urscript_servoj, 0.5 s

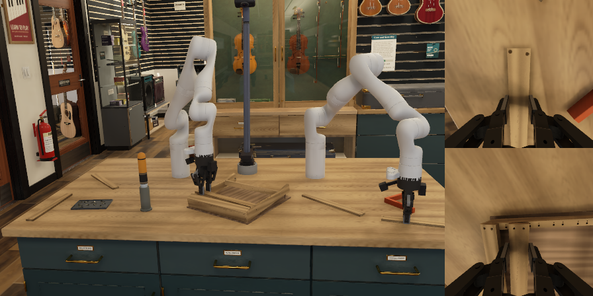R joints 45 37 26 106 -21 43 -131, 450 -133 76, -2 -3 -100, -84 55 0, 31. L joints -27 54 2 75 -2 51 133, 575 605 27, 0 0 -100, -97 23 0, 31. Camera 2002 176 633, -96 -14 -24, -14 99 -4
servoj([0.7809, 0.6511, 0.4535, 1.8429, -0.3694, 0.7573, -2.2806]) # right
rq_move(163) # right
servoj([-0.4692, 0.9412, 0.0430, 1.3095, -0.0430, 0.8946, 2.3286]) # left
rq_move(164) # left

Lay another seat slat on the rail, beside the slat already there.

servoj([0.7928, 0.6529, 0.4596, 1.8421, -0.3636, 0.7625, -2.2929]) # right
rq_move(113) # right
servoj([-0.4827, 0.8516, 0.0115, 1.2896, -0.0776, 1.0367, 2.2961]) # left
rq_move(190) # left
